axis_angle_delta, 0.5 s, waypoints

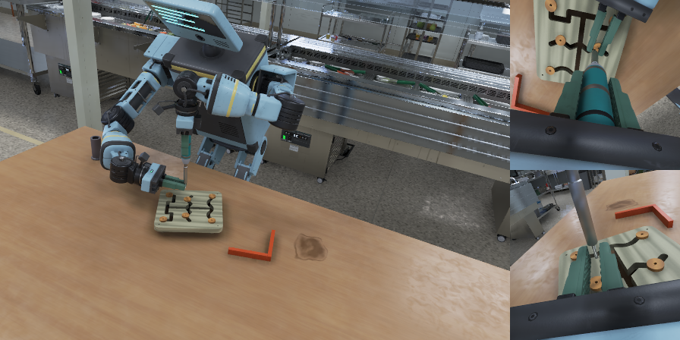R 512 133 105, -34 93 -13, 94 34 0, 13. L 510 141 243, 0 0 -100, -88 -47 0, 30. Base. Camera 1470 762 838, -81 -32 -50, -42 90 11

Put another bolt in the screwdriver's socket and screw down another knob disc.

right position: 1.2 -4.3 -0.2; rotation: -0.69 -0.34 0.64 2.4
left position: -0.1 -0.5 0.0; rotation: -0.06 0.00 1.00 5.3; gripper: 0.1
base: 0.0 0.0 0.0
